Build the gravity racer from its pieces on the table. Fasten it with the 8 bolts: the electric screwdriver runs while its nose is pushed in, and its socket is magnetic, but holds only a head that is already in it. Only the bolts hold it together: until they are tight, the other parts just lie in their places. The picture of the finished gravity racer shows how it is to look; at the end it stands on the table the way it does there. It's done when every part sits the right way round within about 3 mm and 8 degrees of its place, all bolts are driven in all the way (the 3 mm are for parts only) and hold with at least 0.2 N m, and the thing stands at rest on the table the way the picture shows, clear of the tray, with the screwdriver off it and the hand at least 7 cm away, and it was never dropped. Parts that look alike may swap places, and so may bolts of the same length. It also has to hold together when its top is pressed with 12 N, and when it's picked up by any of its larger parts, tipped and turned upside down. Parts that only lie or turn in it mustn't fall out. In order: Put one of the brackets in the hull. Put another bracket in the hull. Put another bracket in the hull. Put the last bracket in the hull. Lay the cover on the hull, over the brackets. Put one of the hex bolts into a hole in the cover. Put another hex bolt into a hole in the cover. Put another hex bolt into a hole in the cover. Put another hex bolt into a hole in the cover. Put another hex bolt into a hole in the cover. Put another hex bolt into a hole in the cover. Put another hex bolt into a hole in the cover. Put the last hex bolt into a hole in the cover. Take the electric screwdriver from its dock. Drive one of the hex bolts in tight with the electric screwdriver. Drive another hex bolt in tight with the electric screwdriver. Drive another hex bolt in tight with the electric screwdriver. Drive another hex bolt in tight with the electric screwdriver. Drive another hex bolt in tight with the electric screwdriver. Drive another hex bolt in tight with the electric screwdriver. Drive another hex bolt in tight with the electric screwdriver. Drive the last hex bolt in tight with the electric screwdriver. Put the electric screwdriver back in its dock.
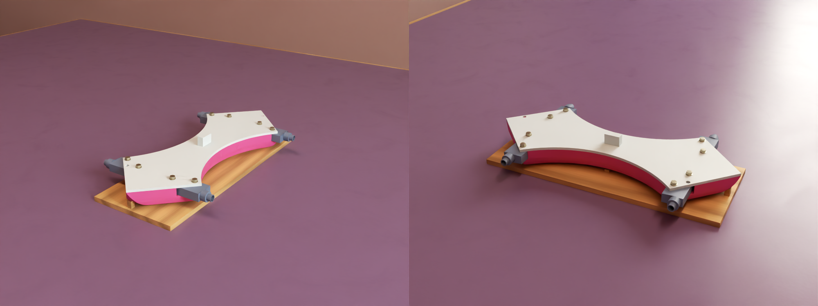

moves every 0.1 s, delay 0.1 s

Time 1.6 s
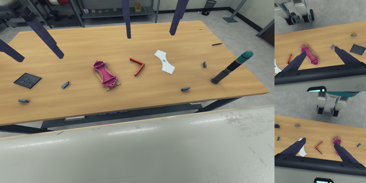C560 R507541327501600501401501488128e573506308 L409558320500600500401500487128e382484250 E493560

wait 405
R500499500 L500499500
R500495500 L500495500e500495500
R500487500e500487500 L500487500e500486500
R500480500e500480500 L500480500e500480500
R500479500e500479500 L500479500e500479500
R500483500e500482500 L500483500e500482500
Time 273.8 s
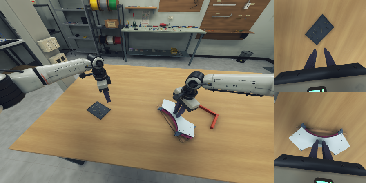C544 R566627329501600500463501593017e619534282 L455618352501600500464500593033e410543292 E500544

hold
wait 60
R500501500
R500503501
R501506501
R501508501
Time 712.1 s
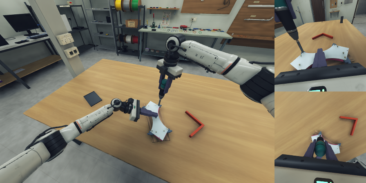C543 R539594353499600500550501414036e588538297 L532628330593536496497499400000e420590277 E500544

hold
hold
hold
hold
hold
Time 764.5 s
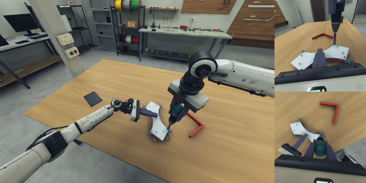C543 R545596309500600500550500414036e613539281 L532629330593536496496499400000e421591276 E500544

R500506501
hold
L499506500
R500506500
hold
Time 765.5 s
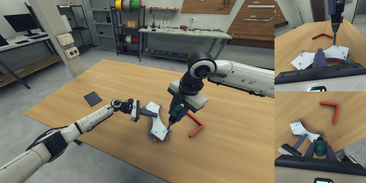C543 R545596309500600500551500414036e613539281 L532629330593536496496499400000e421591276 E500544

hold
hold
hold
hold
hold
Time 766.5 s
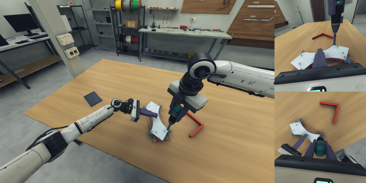C543 R545597309500600500551500414036e613539281 L532629330593536496496499400000e421591276 E500544

hold
hold
hold
hold
hold
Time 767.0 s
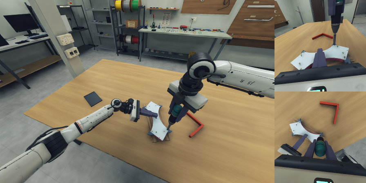C543 R545597309500600500551500414036e613539281 L532629330593536496496499400000e421591277 E500544

R501507500
hold
hold
hold
R500507500
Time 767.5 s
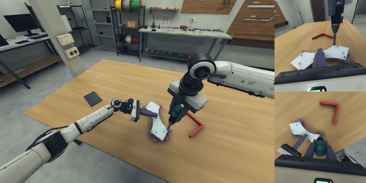C543 R545597309500600500551500414036e613539281 L532629330593536496496499400000e421591277 E500544

hold
R500507500
hold
hold
R500507501
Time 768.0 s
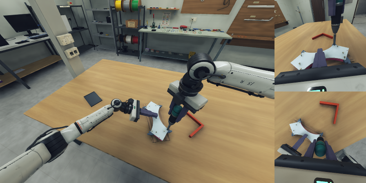C543 R545597309500600500551500414036e613539281 L532629330593536496496499400000e421591277 E500544

hold
hold
R501507500
hold
hold
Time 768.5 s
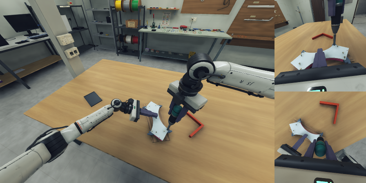C543 R545597309500600500551500414036e613539281 L532629330593536496496499400000e421591277 E500544

hold
hold
hold
hold
hold
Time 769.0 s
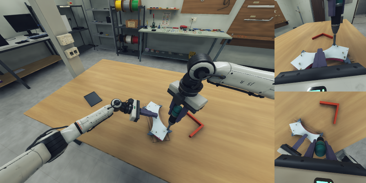C543 R545598309500600500551500414036e613539281 L532629330593536496496499400000e421591277 E500544

hold
hold
hold
Re490555499
hold
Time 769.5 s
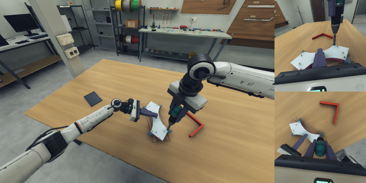C543 R545597309500600500551500414036e612546281 L532629330593536496496499400000e421591277 E500544

R501506501
hold
hold
hold
hold
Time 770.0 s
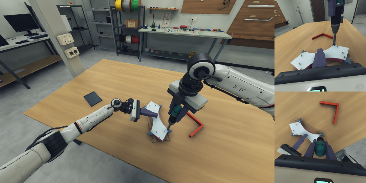C543 R545597309500600500551500414036e610552281 L532628330593536496496499400000e421591277 E500544

hold
hold
hold
hold
hold
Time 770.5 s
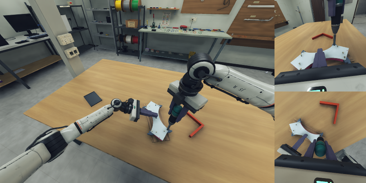C543 R545597309500600500551500414036e610552281 L532628330593536496496499400000e421591277 E500544

hold
hold
hold
hold
hold
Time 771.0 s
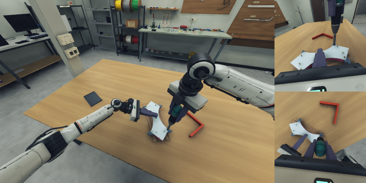C543 R545597309500600500551500414036e610552281 L532628330593536496496499400000e421591277 E500544

hold
hold
hold
hold
hold
hold
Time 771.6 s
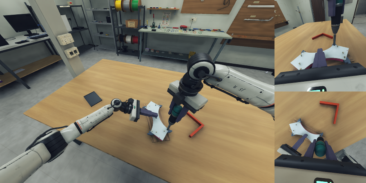C543 R545597309500600500551500414036e610552281 L532628330593536496496499400000e421591277 E500544

hold
hold
R500503500e503498499
R500499500e503493500
R499492501e503487501
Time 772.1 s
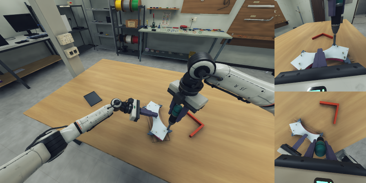C543 R545596309500600500551500414036e611550281 L532628330593536496496499400000e420591277 E500544

R498486501e502481502
R493479500e497477506 L499505500
R486478498e492477510
R475486497e484478515
R466496496e478479518 L499506500e498503501
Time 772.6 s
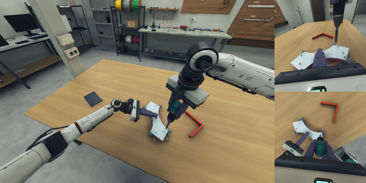C543 R538589308500600500550500414036e607540286 L532629330593536496496499400000e421590276 E500544

R463505495
R465510495
R473509498e479501512 L498506500
R482507499
R491502499 L499505500
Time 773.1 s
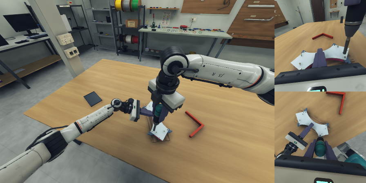C543 R522593306500600500550500414036e595537294 L532628330593536496496499400000e421590276 E500544

hold
hold
L499506499
R500500501
L498505500
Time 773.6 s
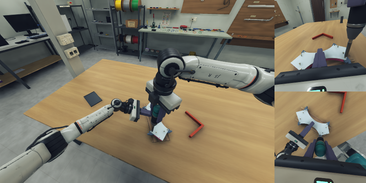C543 R521593306500600500550500414036e594538294 L532629330593536496496499400000e421591276 E500544

hold
L499506500
hold
L499505500
hold
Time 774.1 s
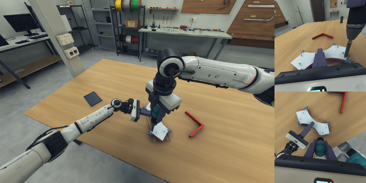C543 R521593306500600500550500414036e594538294 L532629330593536496496499400000e421591276 E500544

hold
hold
hold
hold
hold
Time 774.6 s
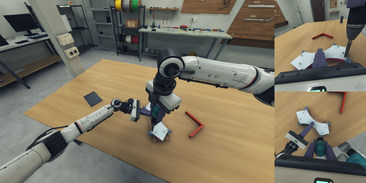C543 R521593306500600500550500414036e594538294 L532629330593536496496499400000e421591276 E500544

hold
hold
hold
hold
hold
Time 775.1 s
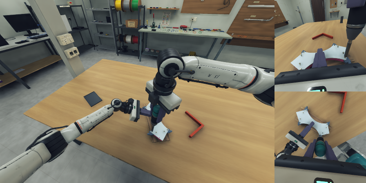C543 R521593306500600500550500414036e594538294 L532629330593536496496499400000e421591276 E500544

hold
hold
hold
hold
hold
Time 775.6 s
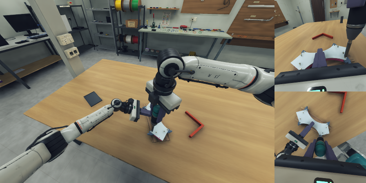C543 R521593306500600500550500414036e594538294 L532629330593536496496499400000e421591276 E500544

hold
hold
hold
hold
hold
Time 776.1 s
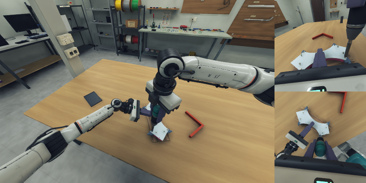C543 R521593306500600500550500414036e594538294 L532629330593536496496499400000e421591276 E500544

hold
hold
hold
hold
hold
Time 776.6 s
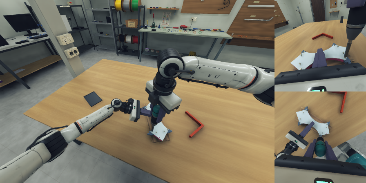C543 R521593306500600500550500414036e594538294 L532629330593536496496499400000e421591276 E500544

hold
hold
hold
hold
hold
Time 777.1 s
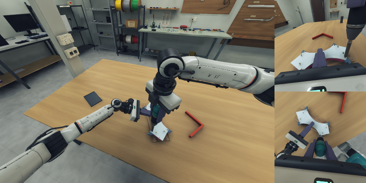C543 R521593306500600500550500414036e594538294 L532629330593536496496499400000e421591276 E500544

hold
hold
hold
hold
hold
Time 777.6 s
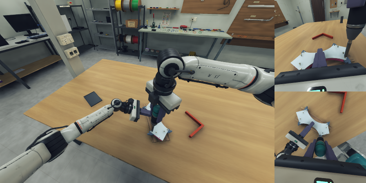C543 R521593306500600500550500414036e594538294 L532629330593536496496499400000e421591276 E500544

hold
hold
hold
hold
hold
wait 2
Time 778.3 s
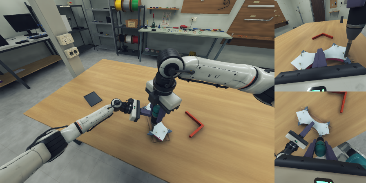C543 R521593306500600500550500414036e594538294 L532629330593536496496499400000e421591276 E500544

hold
hold
hold
hold
hold
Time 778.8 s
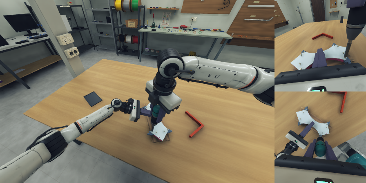C543 R521593306500600500550500414036e594538294 L532629330593536496496499400000e421591276 E500544

hold
hold
hold
hold
hold
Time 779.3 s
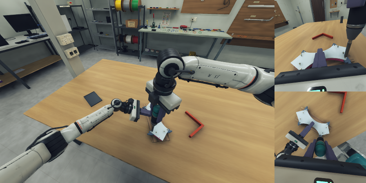C543 R521593306500600500550500414036e594538294 L532629330593536496496499400000e421591276 E500544

hold
hold
hold
hold
hold
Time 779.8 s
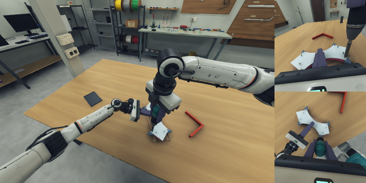C543 R521593306500600500550500414036e594538294 L532629330593536496496499400000e421591276 E500544

hold
hold
hold
hold
hold
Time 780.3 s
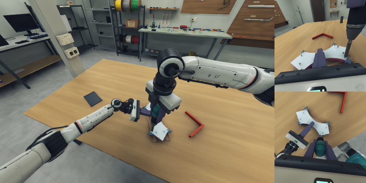C543 R521593306500600500550500414036e594538294 L532629330593536496496499400000e421591276 E500544

hold
hold
hold
hold
R500500500
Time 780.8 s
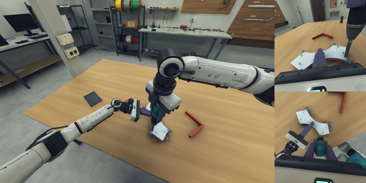C543 R521593306500600500550500414036e594538294 L532629330593536496496499400000e421591276 E500544

R500502500
R501504500
R501504500
R500504500
R500503500
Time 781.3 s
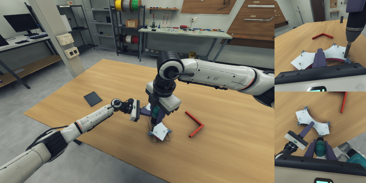C543 R521595306499600500551501414036e594539294 L532629330593536496496499400000e421591276 E500544

R500504500
R500505500
R500505500
R500505500
R500505500
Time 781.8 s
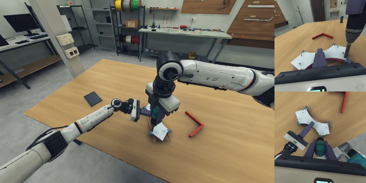C543 R521596306500600500550501414036e594540294 L532629330593536496496499400000e421591277 E500544

R500505500
R501506500 L499506500
hold
R501506501
R500506501
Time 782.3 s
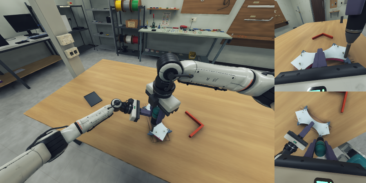C543 R521596306499600500551501414036e595540294 L532629330593536496496499400000e421591277 E500544

hold
R500507500
hold
hold
hold
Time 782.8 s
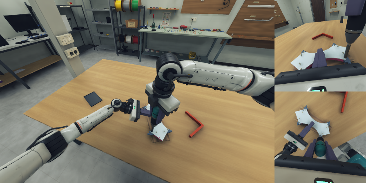C543 R521596306500600500551500414036e594540294 L532629330593536496496499400000e421591277 E500544

hold
hold
hold
hold
hold
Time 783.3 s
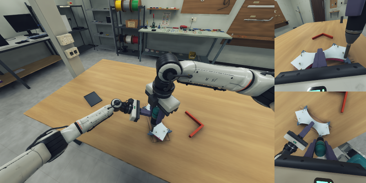C543 R521597306500600500551500414036e594540294 L532629330593536496496499400000e421591277 E500544

R501507500
hold
hold
hold
hold
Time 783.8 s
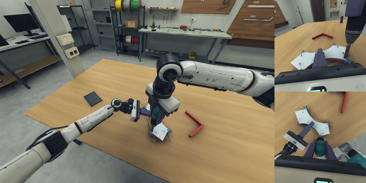C543 R521597306500600501551501414036e594540294 L532629330593536496496499400000e421591277 E500544

hold
hold
R500507501
hold
hold
